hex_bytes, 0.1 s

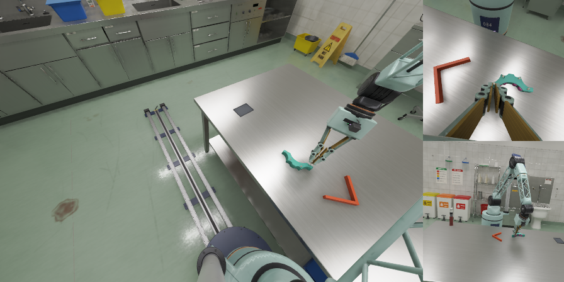R 493 603 306, -27 89 -36, -76 3 65, 6. Base. Head 38 56. Camera 666, 0 83 56, 100 0 0

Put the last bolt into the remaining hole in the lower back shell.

8017FE805800800800F88800800800800800
